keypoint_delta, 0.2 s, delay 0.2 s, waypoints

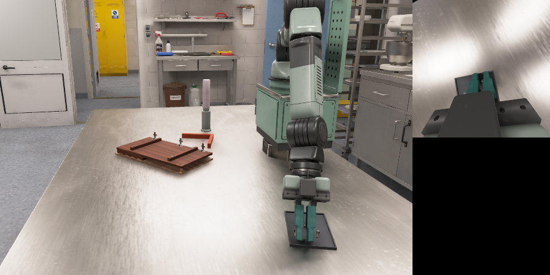R 210 421 679, -8 86 -50, -99 -1 16, 12. Camera 443, 0 29 96, 100 0 0

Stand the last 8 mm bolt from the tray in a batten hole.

R500501500496500500505500499
